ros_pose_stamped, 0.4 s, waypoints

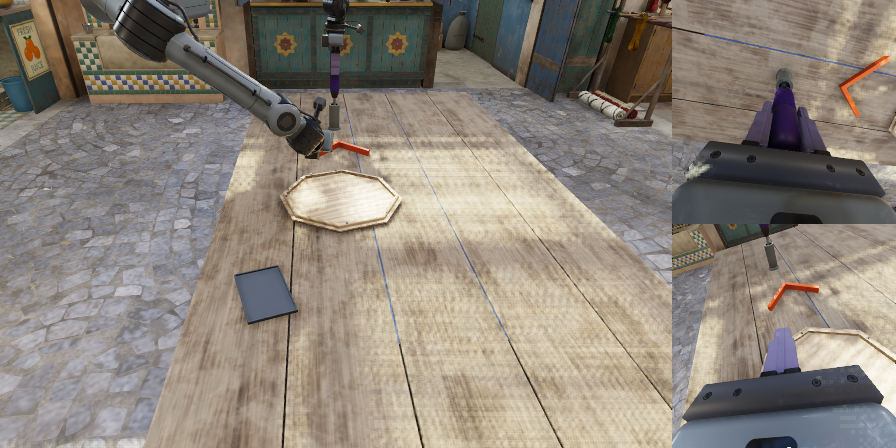R 490 0 136, -25 86 -45, 96 28 0, 0. L 326 462 215, -1 -2 -100, 46 -89 1, 33. Base. Camera 985 -1005 595, -34 77 -54, 91 41 1
right_pose: {position: {x: 0.4897, y: -0.0002, z: 0.1360}, orientation: {x: -0.513, y: -0.680, z: -0.314, w: 0.418}}
right_gripper: {position: 0.0000}
left_pose: {position: {x: 0.3260, y: 0.4620, z: 0.2151}, orientation: {x: 0.971, y: 0.237, z: -0.007, w: 0.008}}
left_gripper: {position: 0.0334}
base: {forward: 0.0000, left: 0.0000, turn_left: 0.000}

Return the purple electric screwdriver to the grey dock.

right_pose: {position: {x: 0.4901, y: 0.0002, z: 0.1363}, orientation: {x: -0.513, y: -0.680, z: -0.314, w: 0.418}}
left_pose: {position: {x: 0.3266, y: 0.4625, z: 0.1996}, orientation: {x: 0.971, y: 0.237, z: -0.006, w: 0.009}}
left_gripper: {position: 0.0013}
